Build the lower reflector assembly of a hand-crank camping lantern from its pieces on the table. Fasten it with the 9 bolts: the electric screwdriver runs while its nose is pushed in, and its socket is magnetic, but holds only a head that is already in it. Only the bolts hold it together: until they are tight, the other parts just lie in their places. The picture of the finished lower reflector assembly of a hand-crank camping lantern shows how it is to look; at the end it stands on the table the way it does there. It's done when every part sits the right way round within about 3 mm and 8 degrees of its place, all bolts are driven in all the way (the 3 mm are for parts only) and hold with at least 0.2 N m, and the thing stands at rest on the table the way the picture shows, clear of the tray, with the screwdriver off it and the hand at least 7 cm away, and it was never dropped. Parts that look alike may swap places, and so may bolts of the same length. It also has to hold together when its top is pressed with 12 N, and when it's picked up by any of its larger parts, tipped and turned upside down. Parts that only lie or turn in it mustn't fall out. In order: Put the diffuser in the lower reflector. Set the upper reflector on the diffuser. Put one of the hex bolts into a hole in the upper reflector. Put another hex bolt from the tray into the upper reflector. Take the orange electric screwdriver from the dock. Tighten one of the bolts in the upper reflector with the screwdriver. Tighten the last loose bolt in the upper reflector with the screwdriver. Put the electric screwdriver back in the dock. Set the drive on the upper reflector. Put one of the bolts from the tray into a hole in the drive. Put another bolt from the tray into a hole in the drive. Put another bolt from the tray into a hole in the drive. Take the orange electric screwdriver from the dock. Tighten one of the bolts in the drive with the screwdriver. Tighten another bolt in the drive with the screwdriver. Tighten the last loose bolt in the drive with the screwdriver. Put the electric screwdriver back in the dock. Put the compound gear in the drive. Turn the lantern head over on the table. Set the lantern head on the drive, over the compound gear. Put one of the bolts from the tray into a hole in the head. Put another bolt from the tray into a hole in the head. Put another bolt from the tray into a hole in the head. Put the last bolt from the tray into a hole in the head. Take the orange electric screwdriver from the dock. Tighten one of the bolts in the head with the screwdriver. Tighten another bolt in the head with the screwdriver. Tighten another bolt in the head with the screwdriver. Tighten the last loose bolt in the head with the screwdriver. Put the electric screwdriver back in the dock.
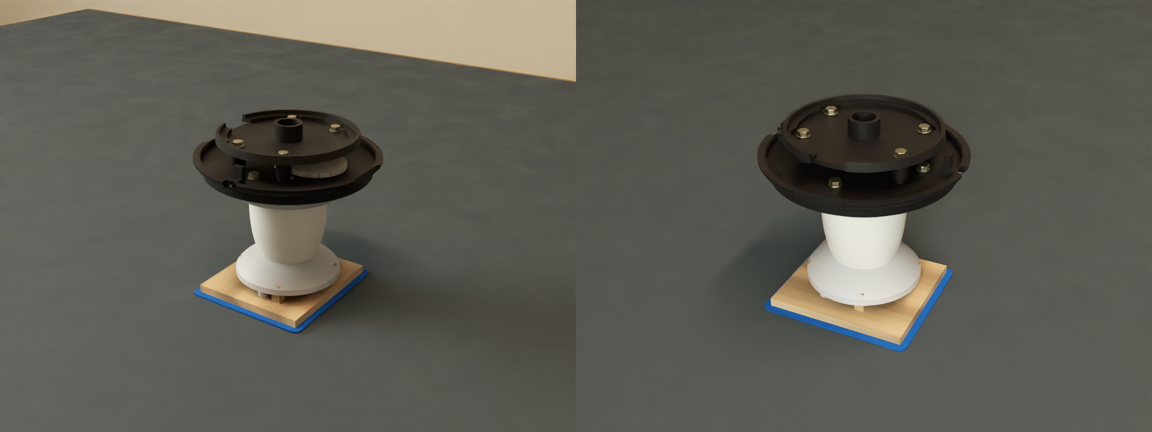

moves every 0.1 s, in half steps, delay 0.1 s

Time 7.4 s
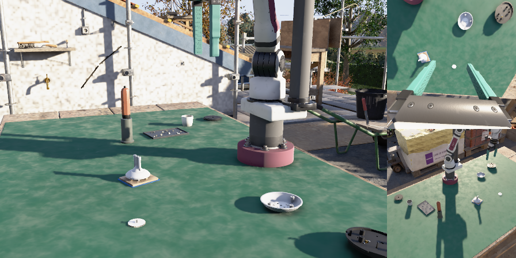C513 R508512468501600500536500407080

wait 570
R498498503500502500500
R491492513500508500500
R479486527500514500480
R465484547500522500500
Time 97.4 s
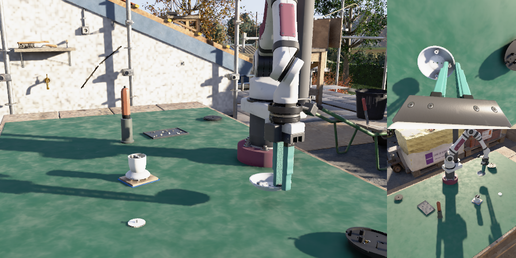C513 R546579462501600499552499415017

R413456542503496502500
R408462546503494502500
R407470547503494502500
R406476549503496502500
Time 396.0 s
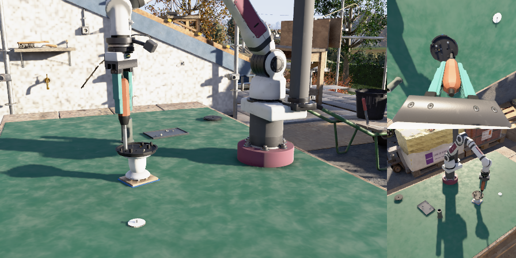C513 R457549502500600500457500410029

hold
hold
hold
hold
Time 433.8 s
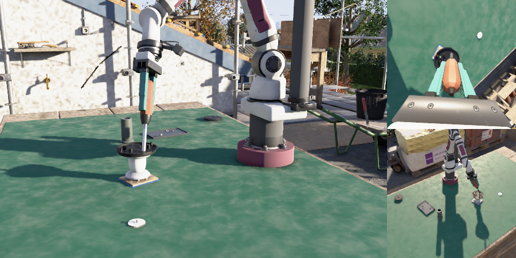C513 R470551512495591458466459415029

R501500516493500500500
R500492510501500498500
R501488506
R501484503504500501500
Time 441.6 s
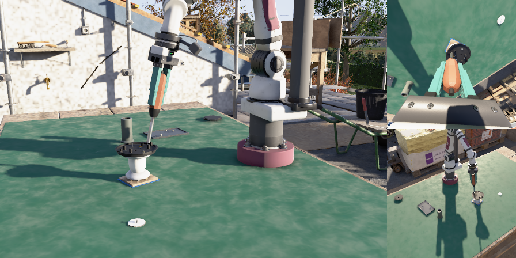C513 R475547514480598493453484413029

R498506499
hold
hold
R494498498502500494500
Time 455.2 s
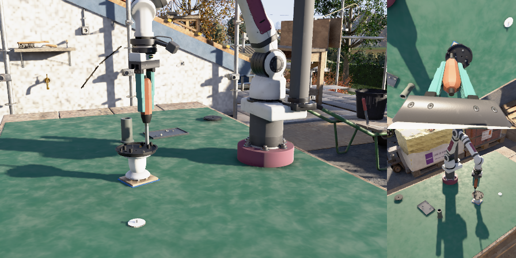C513 R470550512500600500452500412029

R492498487515500493500
R489502480522500489500
R485506475527500485500
R483510471530500484500
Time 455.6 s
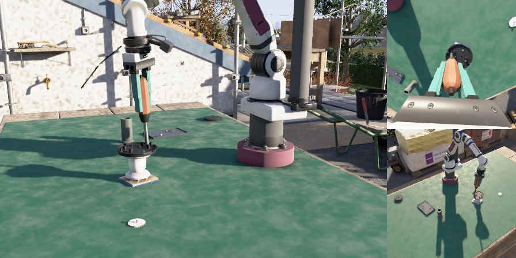C513 R468549509507599514453516413029

R483510471533500484500
R483512471532500486500
R487510477524500490500
R489506480513500495500
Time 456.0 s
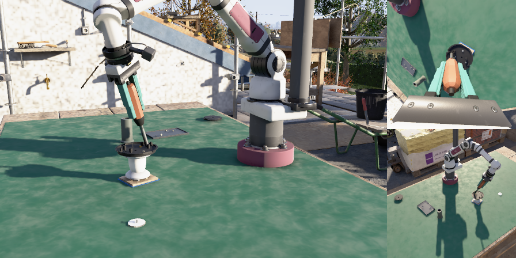C513 R465551503520590537456543421029

R493500485506500499500
R494494491500500500500
R498486496497500501500
R499480502
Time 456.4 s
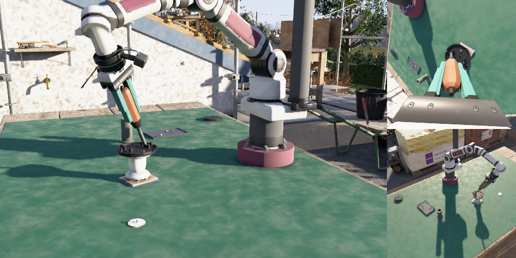C513 R463551500521589541457546422029

R498468513498504503500
R495454528497510505500
R489446548494516505500
R484446569492522504500
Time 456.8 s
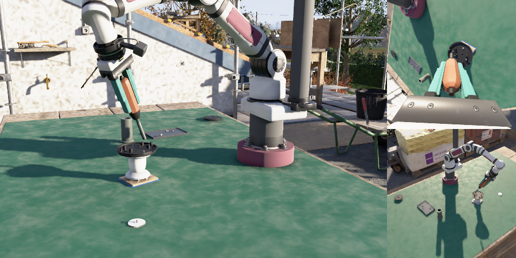C513 R462543504521591537452542423029

R483454585491524506500
R482464597491526506500
R478474602491526506500
R475480604492526509500
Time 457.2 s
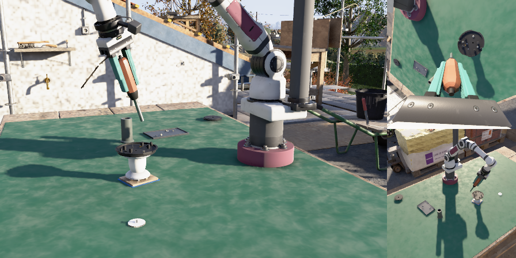C513 R458534523523594525437534430029

R475484604492526509500
R475488607492526509500
R476492609493526510500
R476496609495526511500
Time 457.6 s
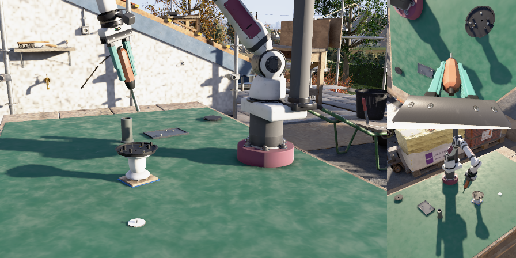C513 R453531545520597514422524442029

R474500608495526511500
R473502606495524511500
R472506607496526512500
R474510608498526513500
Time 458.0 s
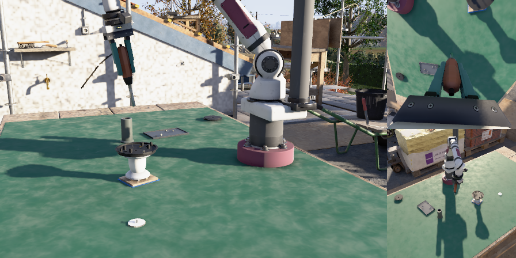C513 R448532568514599505411515457029

R474518608498526513500
R473526606498526513500
R477534593498526513500
R481540574499522512500
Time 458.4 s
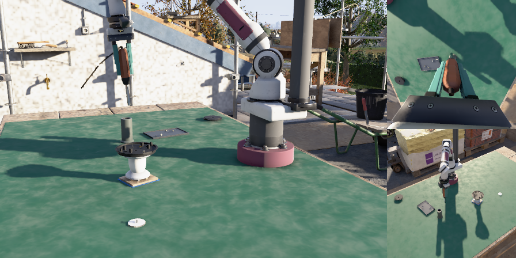C513 R443536590506600500403506475029

R486540551502516508500
R492530529501510506500
R496516512
R498506503502502501500
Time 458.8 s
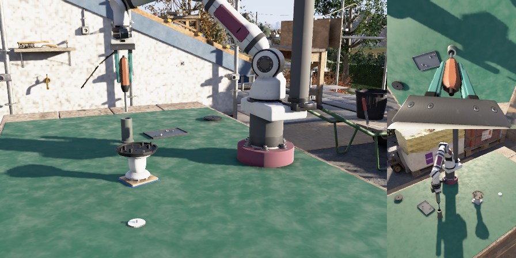C513 R440544599500600500401500485029

hold
hold
hold
hold
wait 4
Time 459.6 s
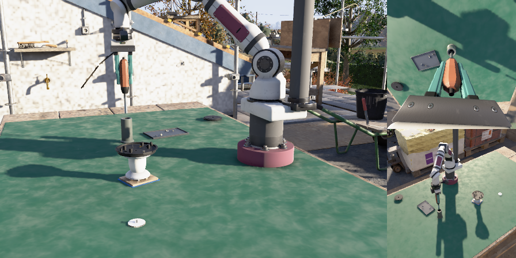C513 R440544599500600500401500485029

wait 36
R500500500
R500508500
R501520498
R501536498
R498548499
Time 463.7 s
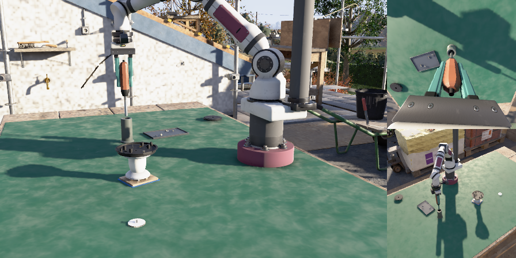C513 R440549599500600500401500485029

R500558500
R502560501
R500560500
R500556500
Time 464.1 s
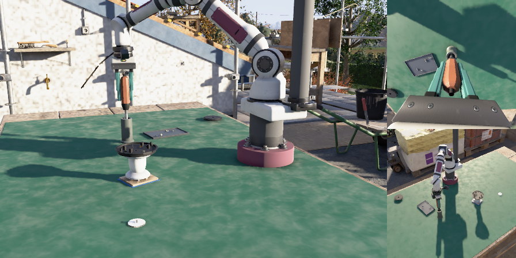C513 R440562599500600500401500486029

R501538498
R500522500
R500510500
R500506500
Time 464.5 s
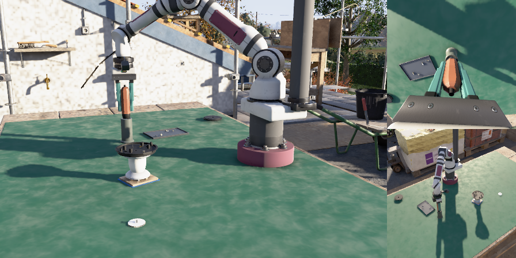C513 R440568599500600500401500486029

hold
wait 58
R500500500500500500515
hold
hold
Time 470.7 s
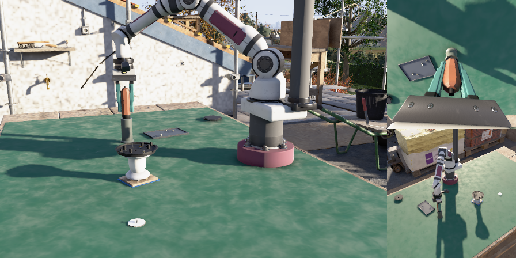C513 R440568599500600500401500486033

hold
R500498500
R500486500
R500470500
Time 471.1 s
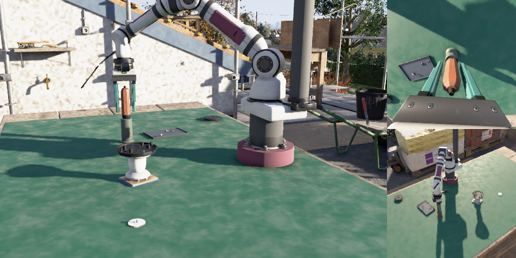C513 R440568599500600500401500486044

R500448500
R500430500
R500416500
R499412497
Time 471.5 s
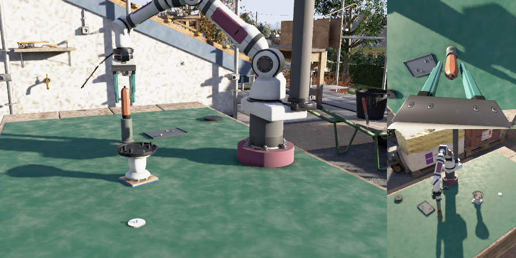C513 R440556599500600500401500485044

R504418483500498500500
R508430467498494499474
R513448443499492497500
R516466421499490497500
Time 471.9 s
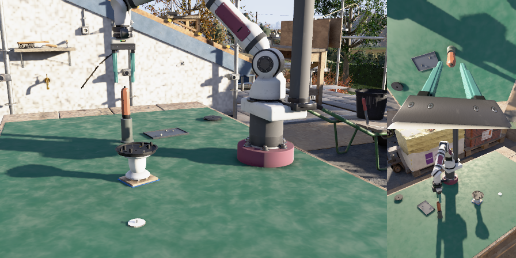C513 R441539594500600500401500483035

R519484406500490500500
R522496398500490500500
R524506395498488499500
R522512394497488498500
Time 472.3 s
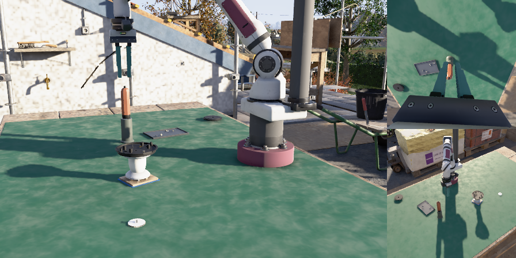C513 R445536574500600501403500475018

R522516394497490498500
R522518394498490499500
R522520394497490501500
R522522394497490501500
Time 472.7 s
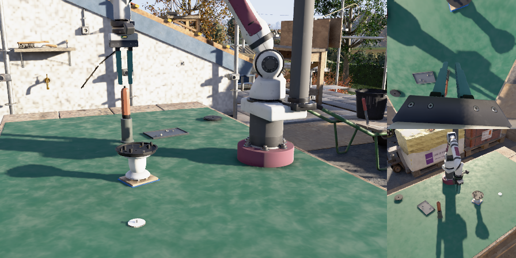C513 R450540552500600501405500468018

R524522395497490501500
R525522396498490499500
R523524397497490498500
R522528398496490499500
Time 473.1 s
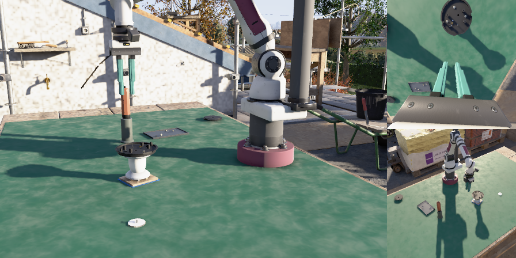C513 R455544530500600502408500461018

R522530398497490501500
R523530397497490501500
R523532397498492499500
R522534398497492498500
